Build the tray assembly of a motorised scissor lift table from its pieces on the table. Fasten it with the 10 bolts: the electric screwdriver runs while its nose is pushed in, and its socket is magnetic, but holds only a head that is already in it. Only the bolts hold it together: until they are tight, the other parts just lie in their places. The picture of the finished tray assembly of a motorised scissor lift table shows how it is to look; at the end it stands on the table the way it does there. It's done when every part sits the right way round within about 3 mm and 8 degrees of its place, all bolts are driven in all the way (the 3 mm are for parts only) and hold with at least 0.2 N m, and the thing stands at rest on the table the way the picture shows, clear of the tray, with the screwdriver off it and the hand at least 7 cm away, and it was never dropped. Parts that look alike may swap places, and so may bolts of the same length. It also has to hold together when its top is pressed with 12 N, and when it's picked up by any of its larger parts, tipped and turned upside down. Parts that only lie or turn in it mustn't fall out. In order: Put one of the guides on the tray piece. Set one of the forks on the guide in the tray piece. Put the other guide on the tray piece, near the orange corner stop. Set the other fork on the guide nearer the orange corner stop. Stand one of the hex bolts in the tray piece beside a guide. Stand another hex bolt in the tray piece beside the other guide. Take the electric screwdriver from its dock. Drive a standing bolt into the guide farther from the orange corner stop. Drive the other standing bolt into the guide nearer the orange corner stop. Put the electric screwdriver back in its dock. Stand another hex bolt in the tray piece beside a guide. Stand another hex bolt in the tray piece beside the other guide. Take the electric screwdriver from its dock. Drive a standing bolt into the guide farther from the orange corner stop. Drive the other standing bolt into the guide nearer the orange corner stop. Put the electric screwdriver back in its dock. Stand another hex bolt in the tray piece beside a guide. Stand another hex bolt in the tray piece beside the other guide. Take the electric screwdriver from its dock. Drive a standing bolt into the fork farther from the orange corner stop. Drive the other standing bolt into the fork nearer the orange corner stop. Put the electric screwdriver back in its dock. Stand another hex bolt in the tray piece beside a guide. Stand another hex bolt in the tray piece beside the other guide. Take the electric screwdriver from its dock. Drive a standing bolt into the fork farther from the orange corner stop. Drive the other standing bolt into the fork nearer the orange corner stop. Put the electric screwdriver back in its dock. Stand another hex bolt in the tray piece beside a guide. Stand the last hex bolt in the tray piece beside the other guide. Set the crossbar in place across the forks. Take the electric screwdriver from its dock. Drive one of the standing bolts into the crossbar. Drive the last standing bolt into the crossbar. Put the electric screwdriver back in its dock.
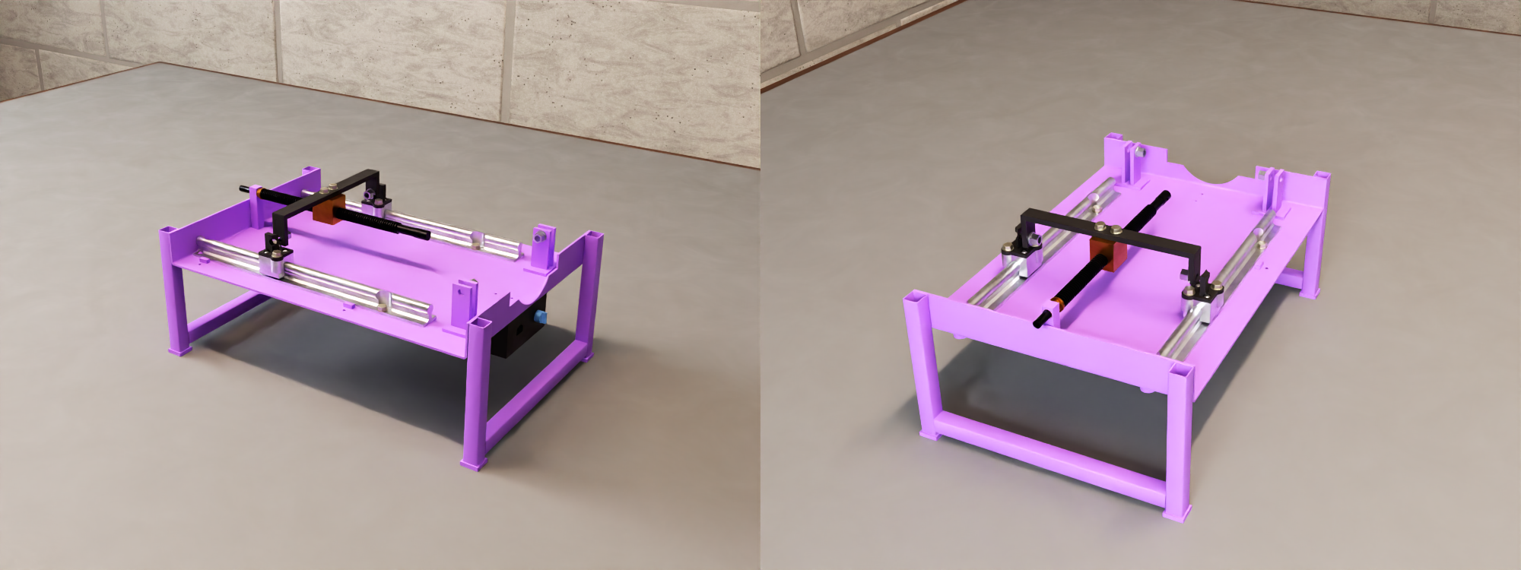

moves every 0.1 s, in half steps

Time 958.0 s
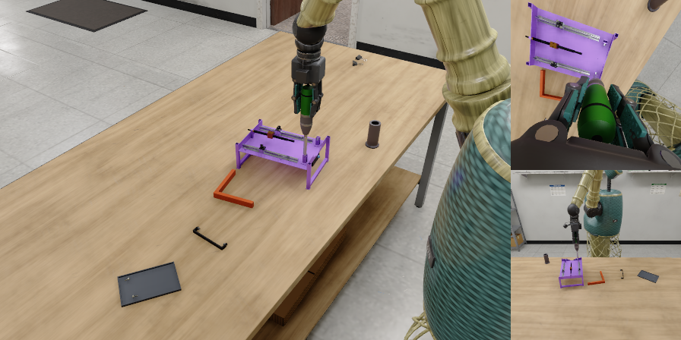C538 R534670542501600500588499453035e560525464

R500492497
hold
hold
R501496499
hold
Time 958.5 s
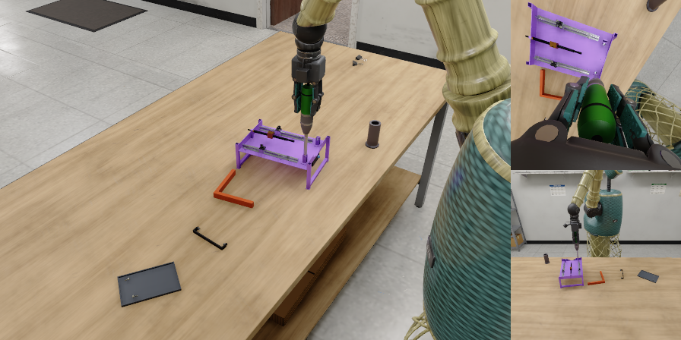C538 R534670541501600500588499453035e560525463

hold
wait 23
R499496501
R497498503
R499502501
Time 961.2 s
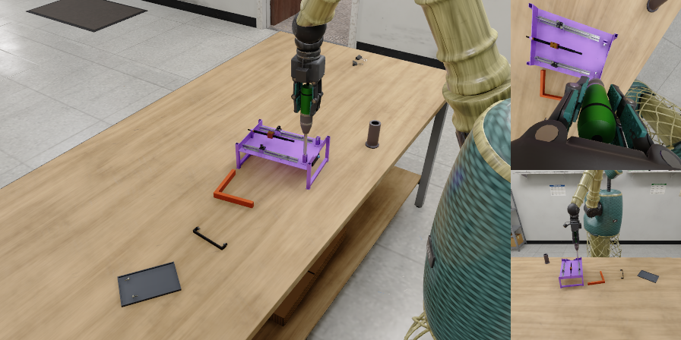C538 R534670542501600500588499453035e560525463

R499504499
R499504499
R499510499
R499512499
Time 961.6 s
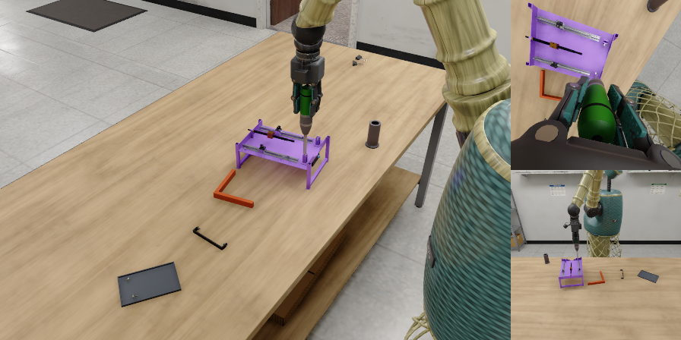C538 R534671542502600500588499453035e559526464

R499512499
R500512497
hold
hold
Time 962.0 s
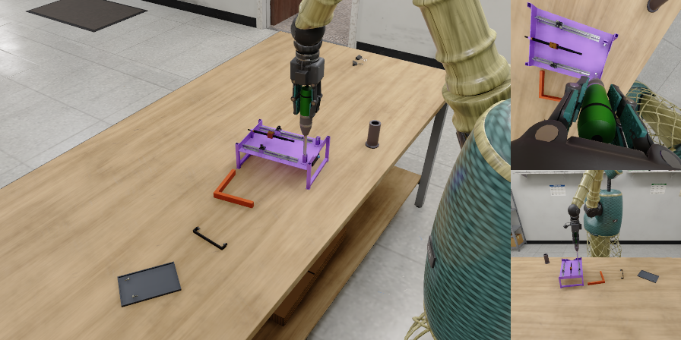C538 R534671542502600501588498453035e558526464

hold
hold
hold
hold
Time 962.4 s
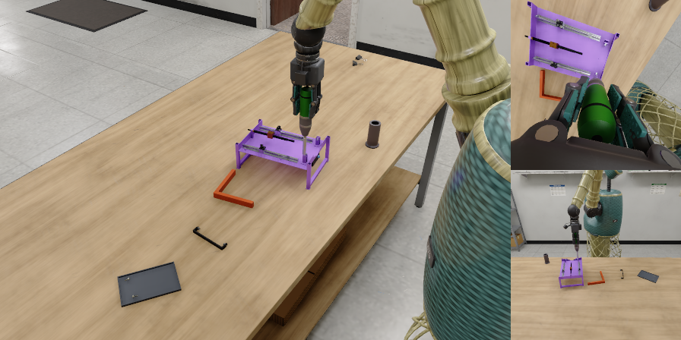C538 R534672542501600500588499453035e559526465

hold
hold
hold
hold
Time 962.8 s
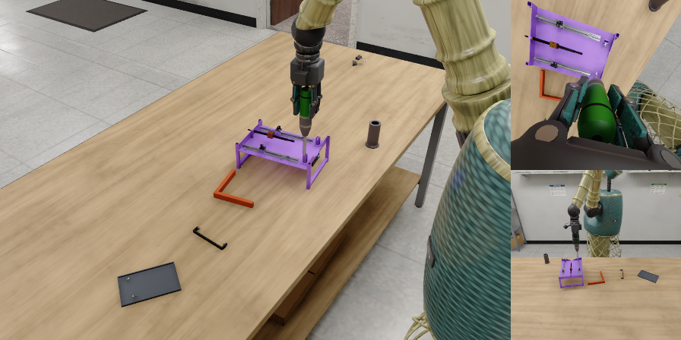C538 R534672542501600500588499453035e559526465

R501506499
R501502499
R501498499
R499490499
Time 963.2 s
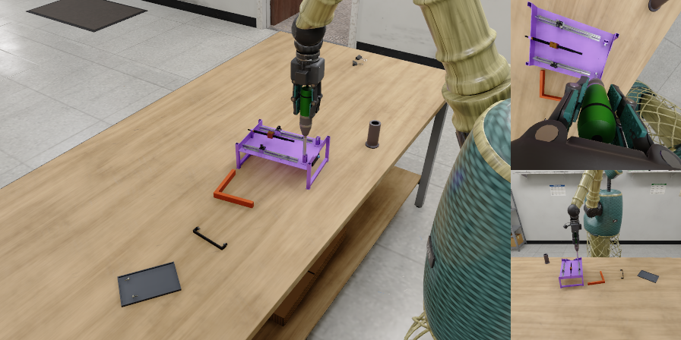C538 R534671542501600500588499453035e559526464

R499482499
R497470500
R496460501
R490456504
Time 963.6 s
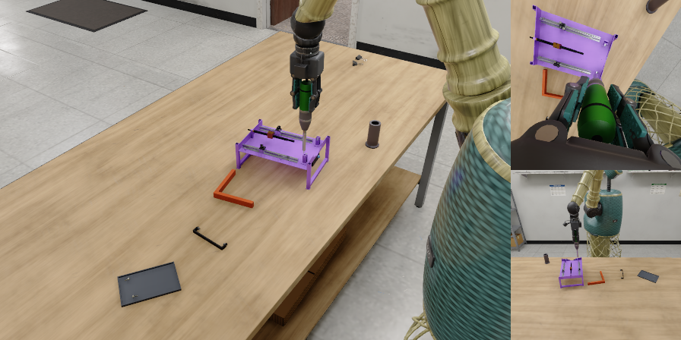C538 R533667542502600500588499453035e561524461

R479458509
R464464515
R454470519
R443478522
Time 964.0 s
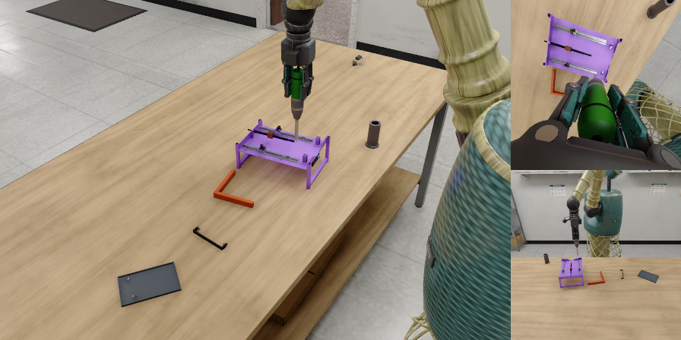C538 R526658545502600500588499453035e559525458

R433486526
R429494527
R433502526
R443510524
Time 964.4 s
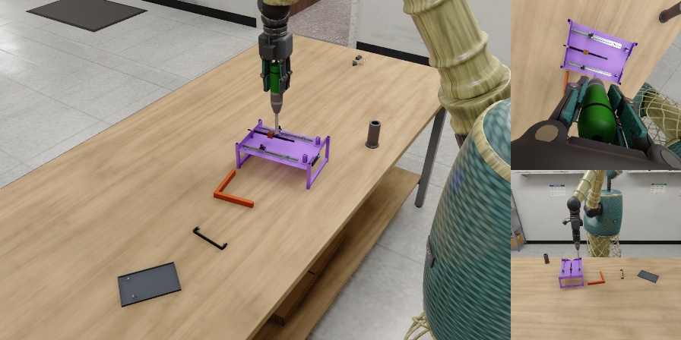C538 R513657551502600500588498453035e551530462

R453516520
R466524513
R476528507
R489530500e481516512
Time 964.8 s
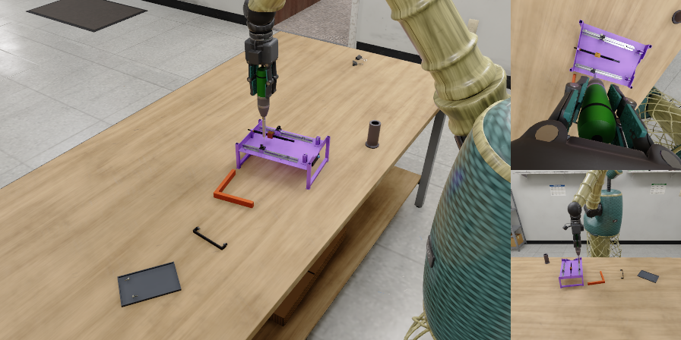C538 R503663555502600500588498453035e545535467

R497528497
R500524497
R501518499
R501512499
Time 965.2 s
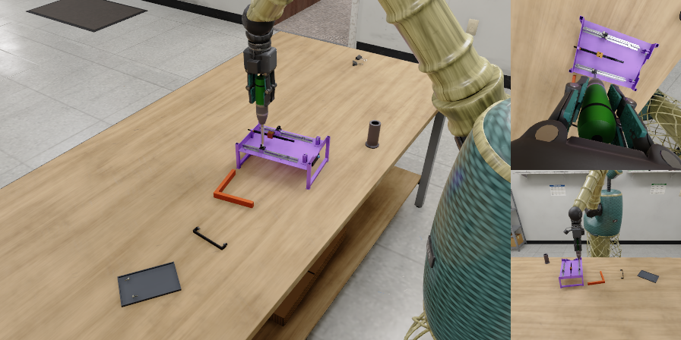C538 R502669555502600500588499453035e542537469

R501506499
hold
R501498499
hold
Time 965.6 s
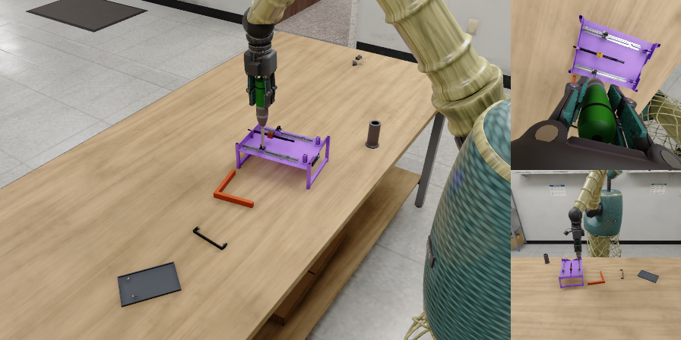C538 R502671555501600500588499453035e542538470

hold
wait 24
R501500499
R501504499
R501506499
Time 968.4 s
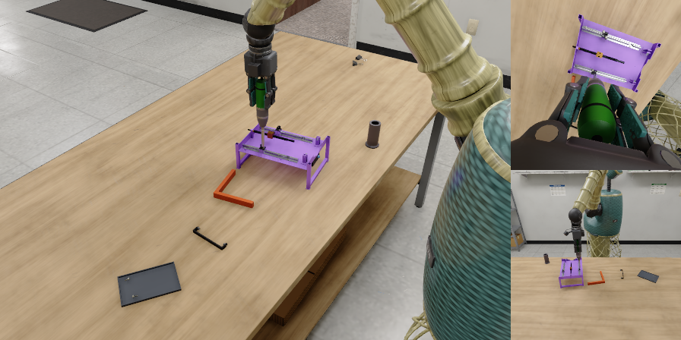C538 R502671555501600500588499453035e542538471

R501506499
R501506499
R501504499
R501496499
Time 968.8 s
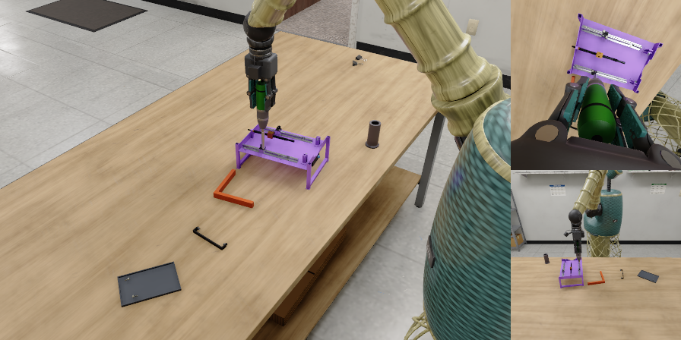C538 R503673555501600500588499453035e541538471

hold
hold
hold
hold
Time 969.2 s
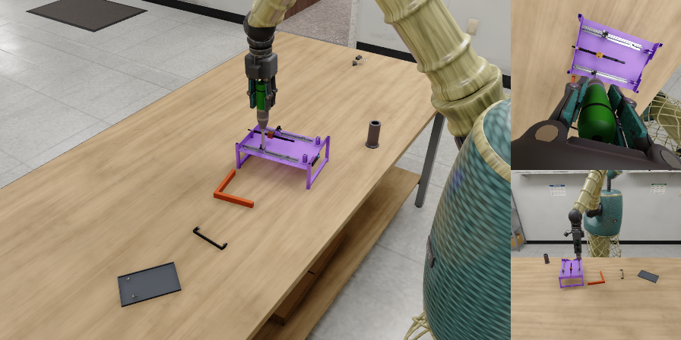C538 R503673555501600500588499453035e542538471

hold
hold
hold
hold
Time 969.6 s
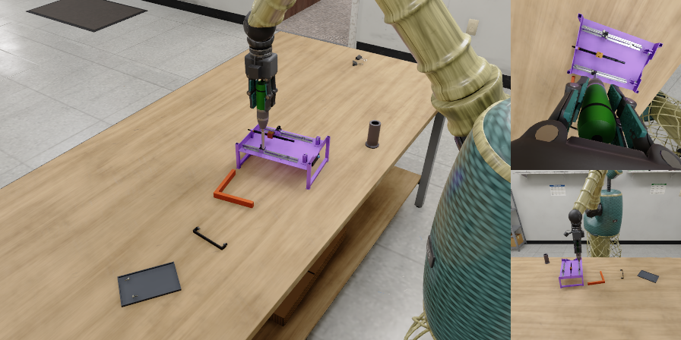C538 R503673555501600500588499453035e542538471

R501498499
R501502499
R501504499
hold
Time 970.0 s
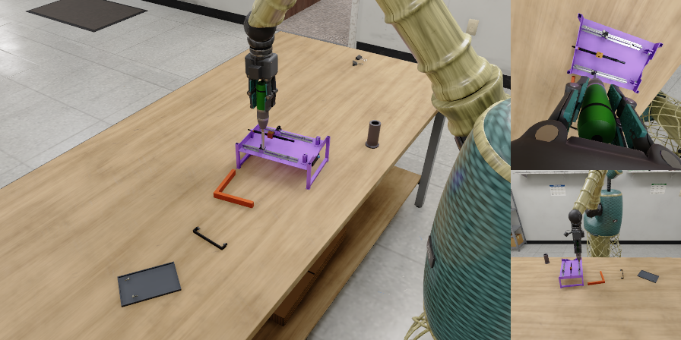C538 R503673555501600500588499453035e542538472

R500504500
hold
R501506499
hold
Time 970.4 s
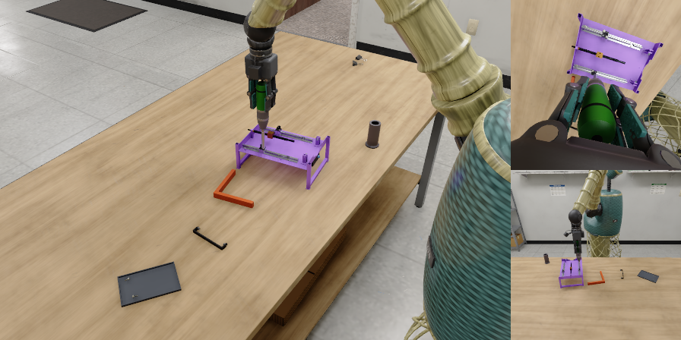C538 R503673555501600500588499453035e541538472

hold
hold
hold
hold
